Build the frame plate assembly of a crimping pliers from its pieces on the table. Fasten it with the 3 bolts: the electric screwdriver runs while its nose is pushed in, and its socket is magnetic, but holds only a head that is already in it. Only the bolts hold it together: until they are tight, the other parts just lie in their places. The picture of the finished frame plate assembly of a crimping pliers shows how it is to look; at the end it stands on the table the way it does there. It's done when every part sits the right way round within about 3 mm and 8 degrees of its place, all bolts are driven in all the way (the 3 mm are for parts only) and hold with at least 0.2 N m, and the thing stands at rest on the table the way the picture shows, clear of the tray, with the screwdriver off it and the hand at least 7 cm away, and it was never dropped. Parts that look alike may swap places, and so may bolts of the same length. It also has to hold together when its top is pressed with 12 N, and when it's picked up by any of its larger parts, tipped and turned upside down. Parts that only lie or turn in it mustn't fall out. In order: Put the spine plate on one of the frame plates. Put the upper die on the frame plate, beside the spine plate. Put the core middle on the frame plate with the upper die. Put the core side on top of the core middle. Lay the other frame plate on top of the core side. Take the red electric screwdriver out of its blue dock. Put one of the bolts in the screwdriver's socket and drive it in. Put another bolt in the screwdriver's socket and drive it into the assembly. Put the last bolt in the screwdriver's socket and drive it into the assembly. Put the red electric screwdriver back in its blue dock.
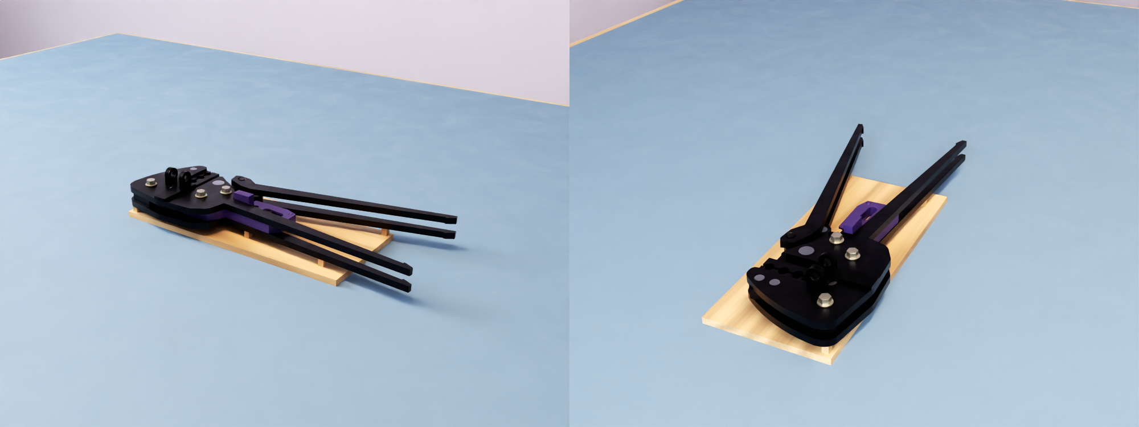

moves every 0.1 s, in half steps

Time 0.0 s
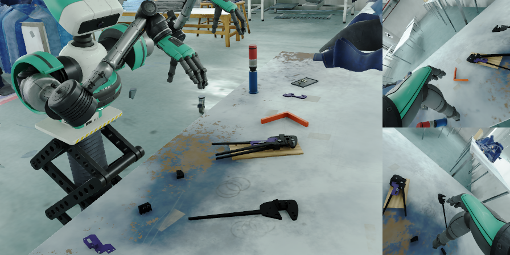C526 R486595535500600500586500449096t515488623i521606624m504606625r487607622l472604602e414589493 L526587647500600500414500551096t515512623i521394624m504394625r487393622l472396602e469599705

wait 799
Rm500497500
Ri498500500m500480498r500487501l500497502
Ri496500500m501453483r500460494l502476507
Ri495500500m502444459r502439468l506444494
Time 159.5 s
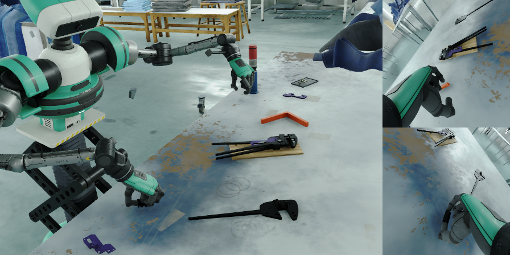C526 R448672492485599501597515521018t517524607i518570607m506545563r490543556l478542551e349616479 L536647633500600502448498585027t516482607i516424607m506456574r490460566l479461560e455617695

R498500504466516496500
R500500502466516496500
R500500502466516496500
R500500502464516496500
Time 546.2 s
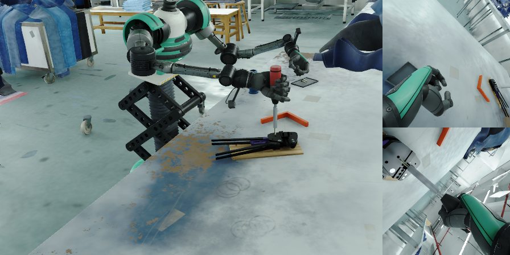C526 R568626564559511420577520560000t536565602i519534574m505533574r491528570l479527569e445601619 L610656714448530420418455536005t518468607i518438608m507456574r490460566l479461560e539652796

R500502502
Rl498513478
hold
hold
Ri502510477
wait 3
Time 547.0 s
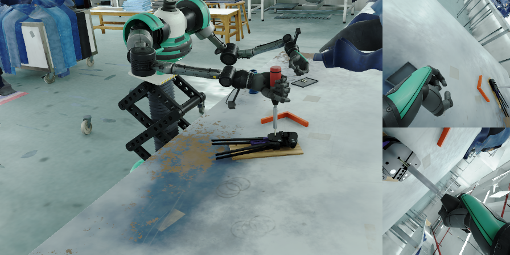C526 R569626564559511420577520560000t536565602i520534574m505533574r491528570l479527569e445602619 L610656714448530420418455536005t518468607i518438608m507456574r490460566l479461560e539652796

hold
Rm500509481
hold
hold
hold
hold
Ri501510477
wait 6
Rt498509494r498511476
hold
hold
hold
hold
hold
Rm499509480
Rt497509495
hold
hold
Rr499511476
hold
hold
hold
hold
hold
Rt497510494
hold
hold
Rt497510493l498513477
hold
hold
hold
hold
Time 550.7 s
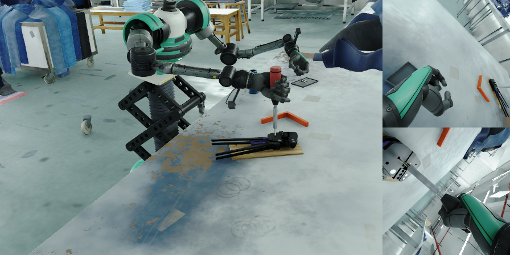C526 R569626564559511420577520560000t537565602i519534574m505533574r491528570l479527569e445602619 L610656714448530420418455536005t518468607i518438608m507456574r490460566l479461560e539652796

R498500502502502500500
R498504502
R498506502
R500510502
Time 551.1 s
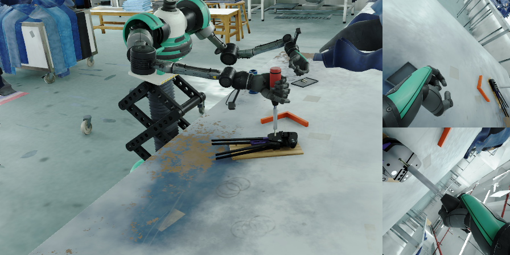C526 R568627564559511420578519560000t537565602i519534574m505533574r491528570l479527569e445600619 L610656714448530420418455536005t518468607i518438608m507456574r490460566l479461560e539652796

R500508500
R500508500
R500508500
R500508502
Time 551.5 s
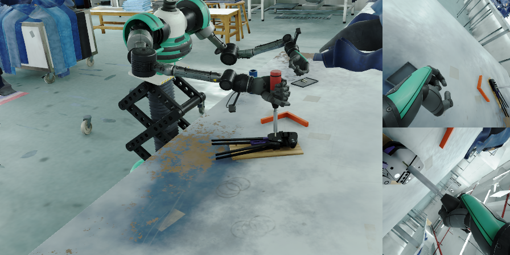C526 R569630564559511420578519559000t537565602i519534574m505533574r491528570l479527569e445603619 L610656714448530420418455536005t518468607i518438608m507456574r490460566l479461560e539652796

R500506502500500500500
R500508502
hold
hold
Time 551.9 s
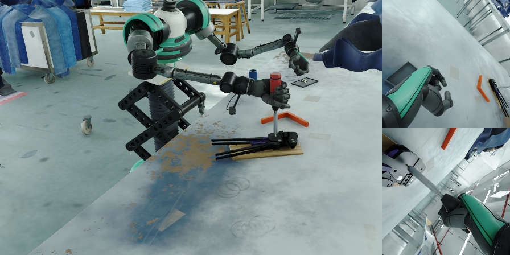C526 R569632564559510420578519559000t537565602i519534574m505533574r491528570l479527569e445604620 L610656714448530420418455536005t518468607i518438608m507456574r490460566l479461560e539652796

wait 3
Rm500509481
R498498500r498511476l498514478
R498502500
R500506500
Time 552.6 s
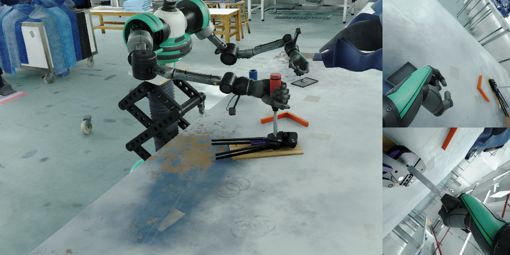C526 R569632564559510420578519559000t537565602i519534574m506533574r491528570l479527569e445605620 L610656714448530420418455536005t518468607i518438608m507456574r490460566l479461560e539652796

R500506500
R500508502
hold
R500508500
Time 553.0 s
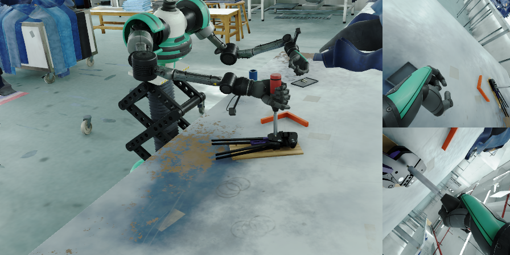C526 R569633564559510420578519560000t537565602i519534574m506533574r491528570l479527569e446606620 L610656714448530420418455536005t518468607i518438608m507456574r490460566l479461560e539652796

Rr499511476
hold
hold
R500508502
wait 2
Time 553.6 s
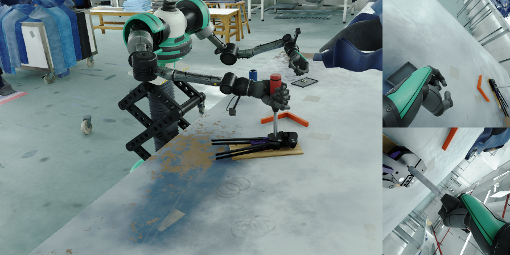C526 R569633564559511420578519560000t537565602i519534574m506533574r491528570l479527569e446607620 L610656714448530420418455536005t518468607i518438608m507456574r490460566l479461560e539652796

hold
hold
hold
Ri502510477
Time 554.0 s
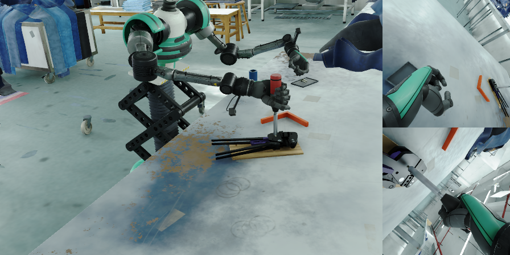C526 R569633564559511420578519560000t537565602i519534574m506533574r491528570l479527569e446607620 L610656714448530420418455536005t518468607i518438608m507456574r490460566l479461560e539652796

hold
Rm499509480
hold
hold
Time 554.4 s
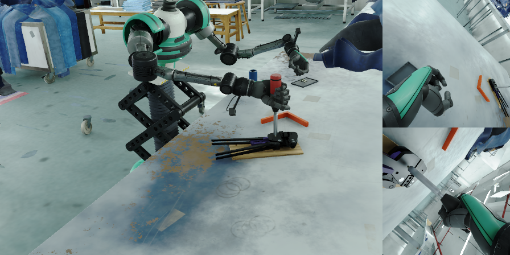C526 R569633564559511420578519560000t537565602i520534574m505533574r491528570l479527569e446607620 L610656714448530420418455536005t518468607i518438608m507456574r490460566l479461560e539652796

hold
hold
Rt497509494
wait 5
Rt497509495
R498508500
hold
hold
R500506502
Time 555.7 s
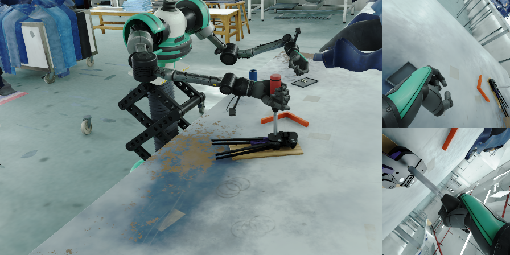C526 R569633564559511420578519560000t537565603i520534574m505533574r491528570l479527569e446607620 L610656714448530420418455536005t518468607i518438608m507456574r490460566l479461560e539652796

Ri501510477
Rm500509480
hold
hold
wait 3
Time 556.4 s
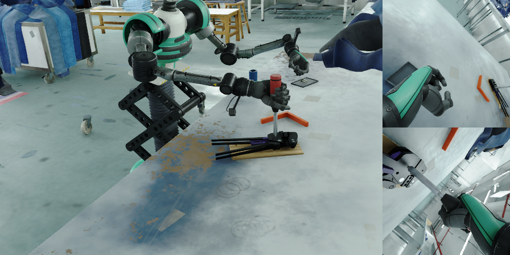C526 R569633564559511420578519560000t537565603i519534574m506533574r491528570l479527569e446607620 L610656714448530420418455536005t518468607i518438608m507456574r490460566l479461560e539652796

Re513638544
hold
Rt497510493l498513479
Rm500509481
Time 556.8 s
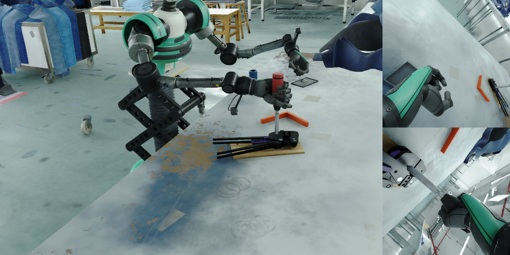C526 R570633566561510421576521562000t536565602i519534574m506532573r491528570l479527569e447622624 L610656714448530420418455536005t518468607i518438608m507456574r490460566l479461560e539652796

hold
R495504493
Ri502510478
R496508496
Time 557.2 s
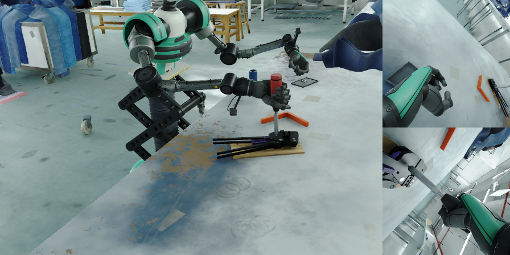C526 R569633565559511420578517560000t536565602i519534574m506532573r491528570l479527569e448624626 L610656714448530420418455536005t518468607i518438608m507456574r490460566l479461560e539652796

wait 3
Rr499511477
hold
hold
Rt497509495
Rm499509481r498511477
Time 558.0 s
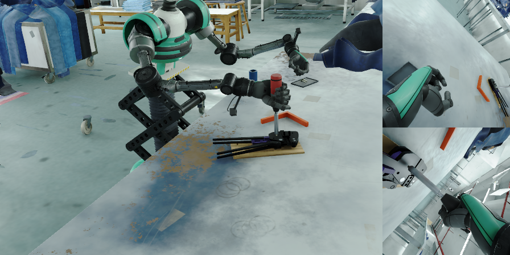C526 R569633565558511420579517559000t537565602i519534574m506532573r492528570l479527569e448624626 L610656714448530420418455536005t518468607i518438608m507456574r490460566l479461560e539652796

Re501516508
hold
Rt497509494
hold
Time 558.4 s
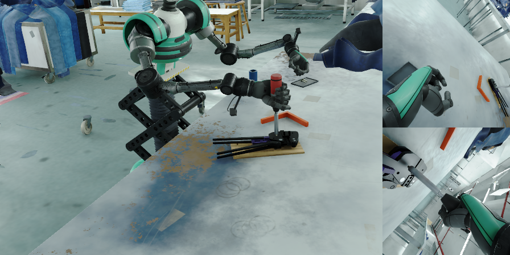C526 R569633565558511420579517559000t537565602i519534574m505532573r491528570l479527569e448626627 L610656714448530420418455536005t518468607i518438608m507456574r490460566l479461560e539652796

hold
Rr499511478
R496508498
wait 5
Rl498514478
hold
hold
Rm500510482
Re501512508
hold
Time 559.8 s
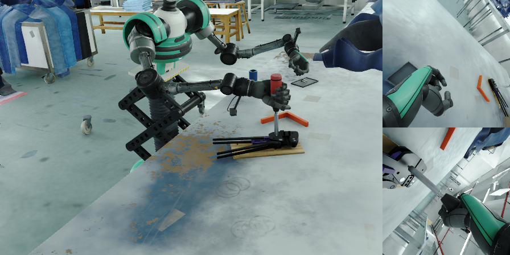C526 R569633565558511420579517559000t537565602i519534574m506533573r491528570l479527569e449627627 L610656714448530420418455536005t518468607i518438608m507456574r490460566l479461560e539652796

hold
hold
hold
R496508498
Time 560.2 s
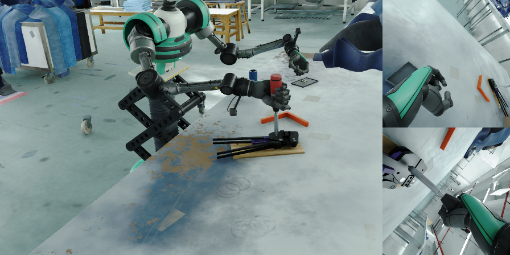C526 R569633565558511420579517559000t537565602i519534574m506533573r491528570l479527569e449628628 L610656714448530420418455536005t518468607i518438608m507456574r490460566l479461560e539652796

hold
hold
hold
hold
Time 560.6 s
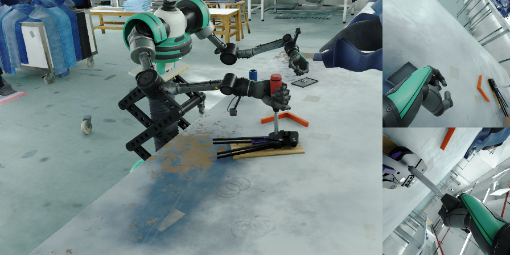C526 R569633565558511420579517559000t537565602i519534574m506533573r491528570l479527569e449628628 L610656714448530420418455536005t518468607i518438608m507456574r490460566l479461560e539652796

Rm499510482
hold
Rr498512479
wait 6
R496508498
hold
Rl499514478
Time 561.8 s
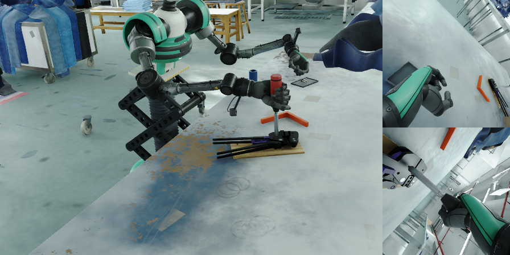C526 R569633565558511419579517559000t537565602i519534574m505533573r491528570l479527569e449628628 L610656714448530420418455536005t518468607i518438608m507456574r490460566l479461560e539652796

hold
hold
hold
Rl498513478
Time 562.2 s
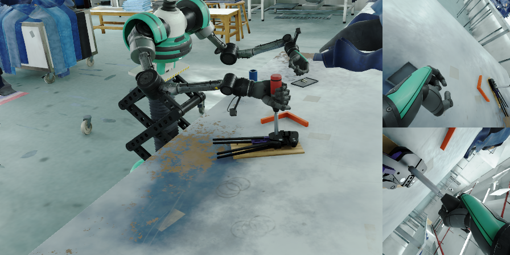C526 R569633565558511419579517559000t537565602i519534574m505533573r491528570l480527569e449628628 L610656714448530420418455536005t518468607i518438608m507456574r490460566l479461560e539652796

hold
Rm500510482
hold
Rr499512479
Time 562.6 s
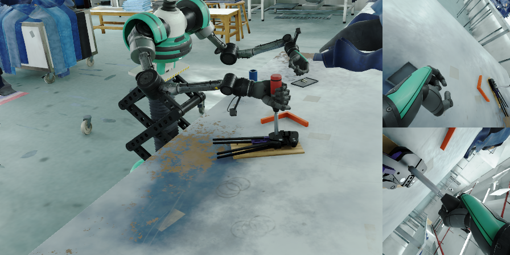C526 R569633565558511419579517559000t537565602i519534574m506533573r491528570l479527569e449628628 L610656714448530420418455536005t518468607i518438608m507456574r490460566l479461560e539652796

hold
hold
Re503516508
hold
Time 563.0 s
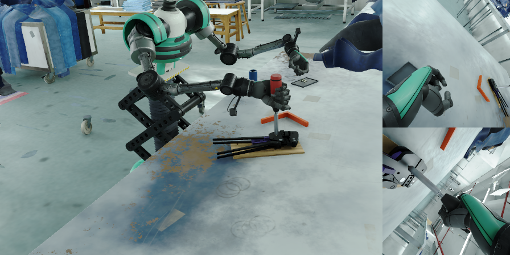C526 R569633565558511420579517559000t537565602i519534574m506533573r491528570l479527569e449629628 L610656714448530420418455536005t518468607i518438608m507456574r490460566l479461560e539652796

hold
L500498500
hold
Rl498514479
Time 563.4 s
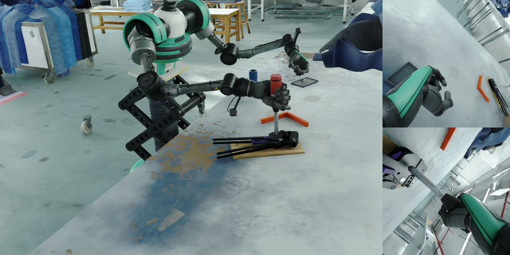C526 R569633565558511419579517559000t537565602i519534574m505533573r491528570l479527569e450630629 L610656714448530420418455536005t518468607i518438608m507456574r490460566l479461560e539652796

Ri501510478
hold
hold
hold
hold
hold
hold
hold
Ri502510478
Rt497508495
hold
hold
hold
hold
hold
Rm499510482
hold
hold
Rr498511479l497513479
hold
hold
hold
Rl498514479
hold
hold
Rl498514479
hold
Rm500510482
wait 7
Rt498508494r499512479
hold
hold
hold
hold
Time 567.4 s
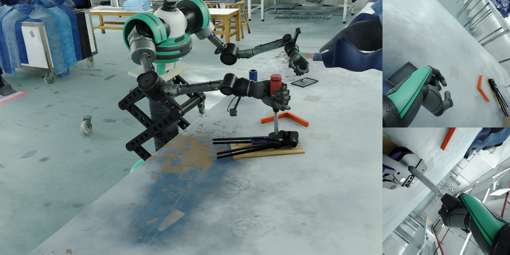C526 R569633565558511419579517559000t537566601i520534574m506533573r491528570l479527569e450630629 L610656714448530420418455536005t518468607i518438608m507456574r490460566l479461560e539652796

Rl499514478
Rt497508496
hold
Rt497507496
Rl498513478
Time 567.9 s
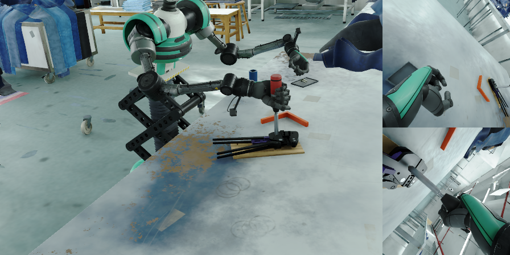C526 R569633565558511419579517559000t537565602i520534573m506533573r491528570l480527569e450630629 L610656714448530420418455536005t518468607i518438608m507456574r490460566l479461560e539652796

hold
hold
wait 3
Ri501510478m499510482
Rl498514479
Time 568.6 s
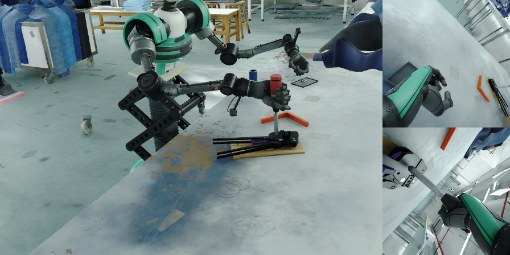C526 R569633565558511419579517559000t537565602i519534573m506533573r491528570l479527569e450630629 L610656714448530420418455536005t518468607i518438608m507456574r490460566l479461560e539652796

hold
hold
hold
Rt497508496
hold
hold
hold
hold
Ri502510478m500510482
hold
hold
hold
Rt496508494r498511479
hold
hold
Rt497508495
hold
Rl497513479
hold
hold
Rl498514479
hold
hold
hold
hold
hold
Rl498514479
hold
Rt498507496
hold
Rr499512479
hold
hold
Rm499510482
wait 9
Rm500510482
Rt497508495l499514479
hold
hold
hold
Rl498513478
hold
hold
hold
hold
hold
Rl498514479
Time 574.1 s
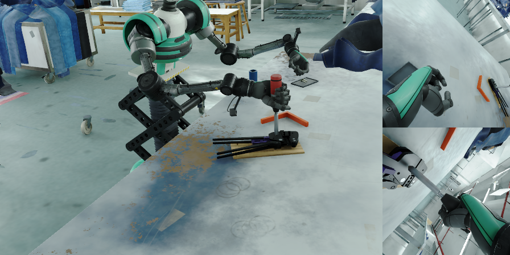C526 R569633565558511419579517559000t537565602i519534573m506533573r491528570l479527569e450630629 L610656714448530420418455536005t518468607i518438608m507456574r490460566l479461560e539652796

hold
hold
hold
Rt496508496
hold
Rr498511479
hold
hold
Rm499510482
Rt497509494
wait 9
Rr499512479
hold
Rm500510482l497513479
hold
hold
Rl498514479
hold
hold
hold
Rt498509494
hold
Rl498514479
hold
hold
hold
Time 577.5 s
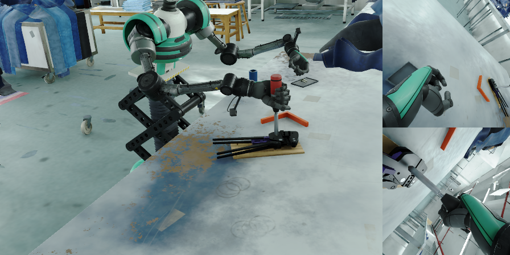C526 R569633565558511419579517559000t537565602i520534573m506533573r491528570l479527569e450630629 L610656714448530420418455536005t518468607i518438608m507456574r490460566l479461560e539652796

hold
hold
Ri501510478
Rt497508494
hold
hold
hold
hold
Rt497507496
Rr498512479
hold
hold
Rt497507496
hold
Ri502510478
Rt497507496
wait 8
Rl499514479
hold
Rm499510483
hold
hold
Rl498513479
hold
hold
Rt497507496
Rr499512479
Rm500510482
hold
hold
hold
hold
hold
hold
hold
Rl498513479
hold
hold
hold
hold
R498508500
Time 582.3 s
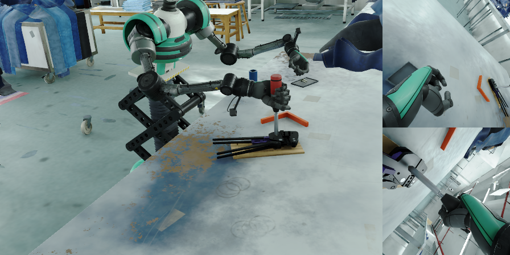C526 R569633565558511419579517559000t537565602i519534573m506533573r491528570l479527569e450630629 L610656714448530420418455536005t518468607i518438608m507456574r490460566l479461560e539652796

hold
R500508502
R502508502
hold
